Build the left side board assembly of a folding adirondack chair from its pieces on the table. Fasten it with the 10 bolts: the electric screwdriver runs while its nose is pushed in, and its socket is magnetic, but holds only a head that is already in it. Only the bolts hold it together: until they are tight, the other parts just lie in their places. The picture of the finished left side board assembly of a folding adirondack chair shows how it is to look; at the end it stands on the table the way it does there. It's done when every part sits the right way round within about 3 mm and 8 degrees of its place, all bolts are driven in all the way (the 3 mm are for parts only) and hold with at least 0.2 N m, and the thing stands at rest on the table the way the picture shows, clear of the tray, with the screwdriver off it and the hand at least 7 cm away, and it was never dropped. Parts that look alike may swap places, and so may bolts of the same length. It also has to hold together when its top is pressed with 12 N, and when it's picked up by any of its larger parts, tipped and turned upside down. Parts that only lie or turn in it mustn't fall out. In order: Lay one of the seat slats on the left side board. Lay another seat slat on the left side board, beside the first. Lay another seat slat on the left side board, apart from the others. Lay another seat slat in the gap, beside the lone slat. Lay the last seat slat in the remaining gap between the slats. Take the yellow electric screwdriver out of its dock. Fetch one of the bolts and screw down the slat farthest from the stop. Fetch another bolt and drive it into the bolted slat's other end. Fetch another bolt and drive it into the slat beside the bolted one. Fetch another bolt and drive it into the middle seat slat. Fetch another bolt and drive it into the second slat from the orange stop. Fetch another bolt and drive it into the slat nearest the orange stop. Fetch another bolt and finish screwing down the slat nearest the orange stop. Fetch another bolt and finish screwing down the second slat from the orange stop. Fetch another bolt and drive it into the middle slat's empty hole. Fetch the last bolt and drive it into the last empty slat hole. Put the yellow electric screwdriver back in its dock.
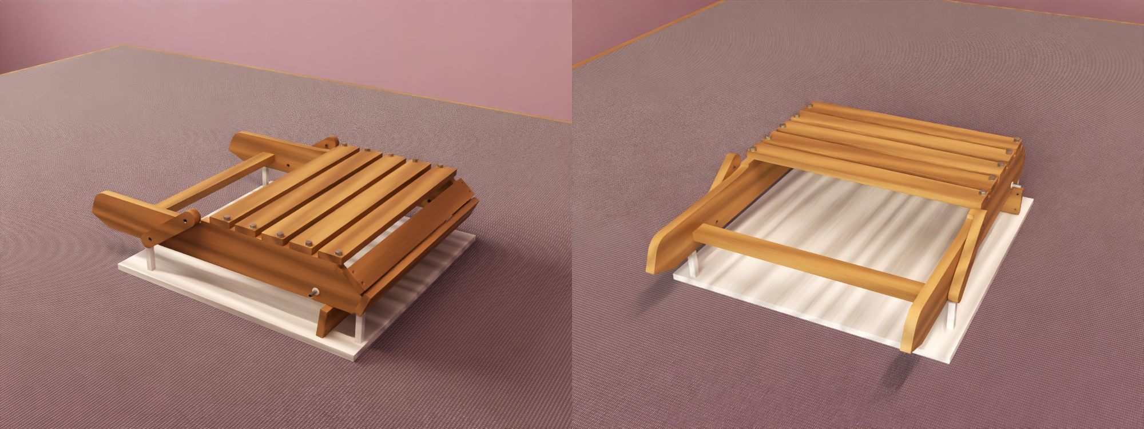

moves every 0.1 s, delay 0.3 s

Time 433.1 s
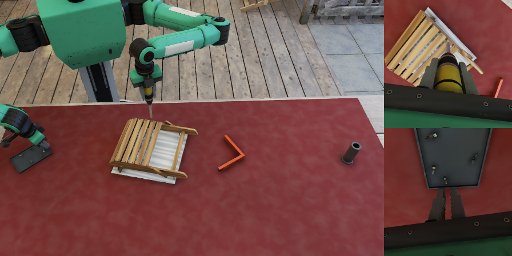C550 R350777456518596522423500563010e257692472 L462725477500600500592500538034e531690536

R500504501505501496500
R500503501502500498500
R500502501
hold
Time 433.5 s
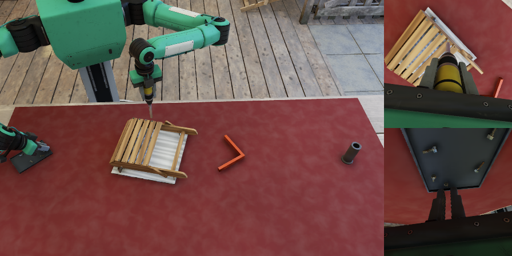C550 R349779455535583543423500564010e256695473 L462725477500600500592500538034e531690536

hold
hold
hold
hold
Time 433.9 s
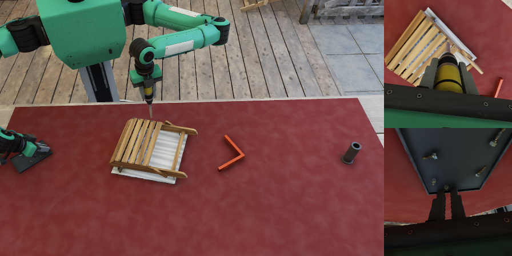C550 R349781455537581545423500564010e256696473 L462725477500600500592500538034e531690536

R500500501500500501497
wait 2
R499501501497500502500
R499502500492500506500
R497503499487500511500
R496504498483500515500
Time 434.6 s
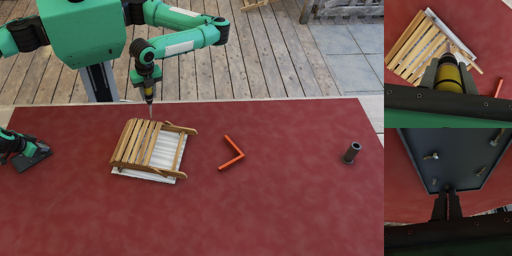C550 R349781455537581545423499564004e256696473 L462725477500600500592500538034e531690536

R494504497481501517500
R494504496479501517500
R495503495481500515500
R496502496486500511500
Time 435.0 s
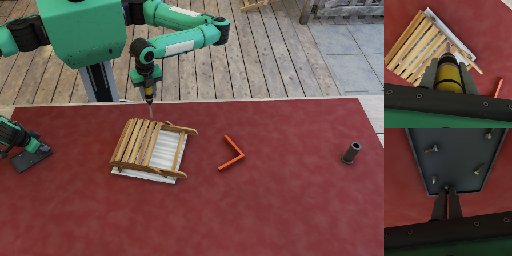C550 R349781454524592530423499563004e257694472 L462725477500600500592500538034e531690536

R497502498492500507500
R498501500497500503495
R499501500
hold
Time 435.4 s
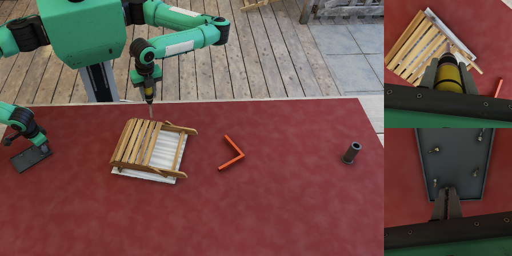C550 R347782453503600504423500564004e261692468 L462725477500600500592500538034e531690536

hold
hold
hold
hold
hold
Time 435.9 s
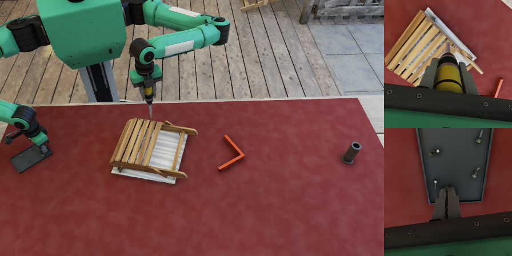C550 R347782452500600501423499564002e261692467 L462725477500600500592500538034e531690536

hold
R500500501
R500497501
R500494501
R502488501500498498500
R505483502500494497500
R510483502501489494500
R516486502502483491500
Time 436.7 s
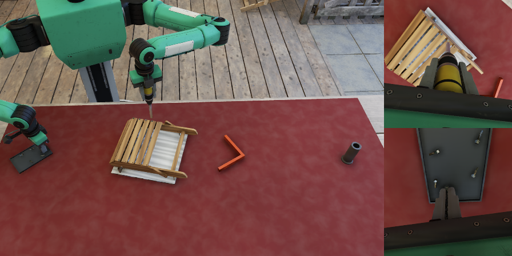C550 R347781452500600501423500564002e261692467 L462725477500600500592500538034e531690536

R521489501502478487500
R523491501501474485500
R524492502500473484500
R524493503499473483500
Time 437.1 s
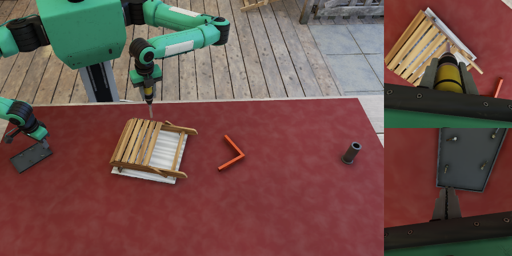C550 R352774453511599504412508546002e259691469 L462725477500600500592500538034e531690536

R525493502497473482500
R525493502496474481500e503502497
R526492502494475480500
R525491502492476480500
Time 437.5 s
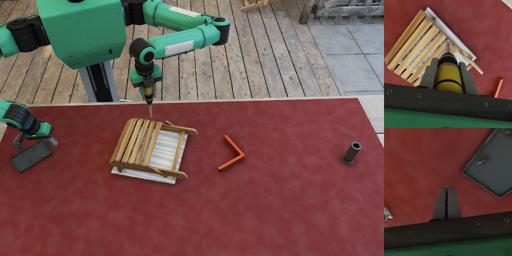C550 R363771453532594513405531508002e259692470 L462725477500600500592500538034e531690536

R524492503491476480500
R524492502490477479500
R524491502489478479500
R524491503488479478500
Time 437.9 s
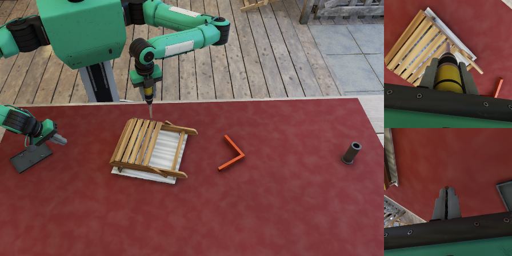C550 R374768454552583520423556470002e260694469 L462725477500600500592500538034e531690536

R524491503486481477500 L500493501
R523491502485482477500 L498487501e498488499
R523491502484484477500e508517494 L493482499e495478495
R523491502483485477500 L486480495
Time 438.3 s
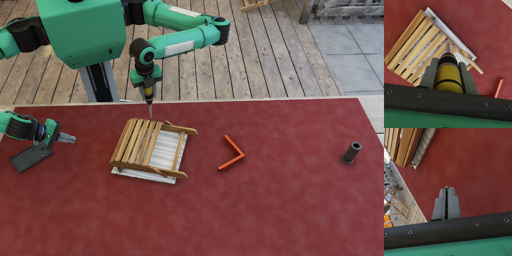C550 R384764454569567528459568439002e262699467 L462725477500600500592500538034e531690536

R522491501482486476500 L474481491
R522491501482487476500 L464486487e475487470
R521490500481489476500 L457489483
R521490502481491475500 L454492481500501500500
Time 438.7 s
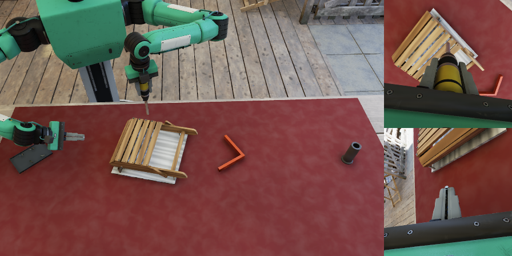C550 R395761454582548532499557418002e264706465 L458718475500600500592500538034e528682534

R522490502482493477500 L454493481
R523491502483495479500 L454493482
R521492504487496483500 L456495483
R518495505491497488500 L458497484
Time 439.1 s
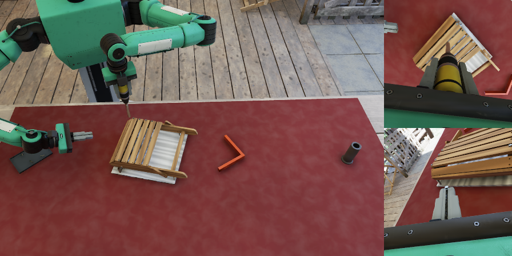C550 R404757454590525536529526408002e268720465 L438714467500600501593499537034e515678519

R513496505494499494500 L466502487e470497481
R509497504 L475506491
R505498503499500500500 L487509495
L495510498
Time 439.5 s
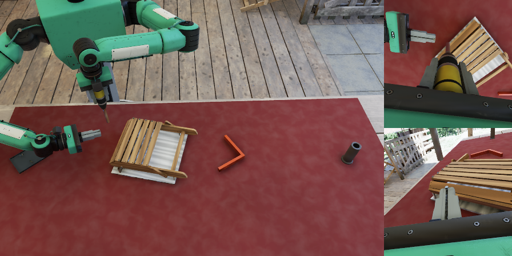C550 R413755455592511538538502407002e275732465 L419713459500600501593499537034e499675507

L500507500
L501503502
L501500502
hold
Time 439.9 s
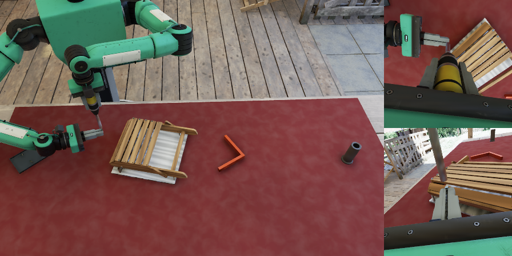C550 R414754456592511537537501407002e276733464 L414717456500600500593500537034e493676503

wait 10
L500499501
L500502501
L500503501
L501502501
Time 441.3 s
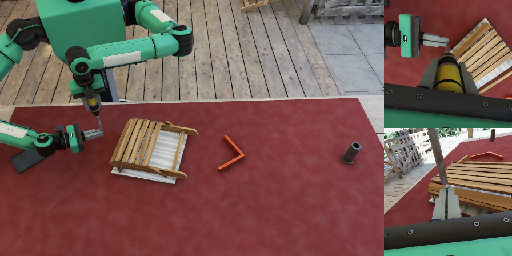C550 R414754456592511537537501407002e276733464 L414718456500600500593500537034e493677503

L501502501
L500503501
L500503501
L500503501
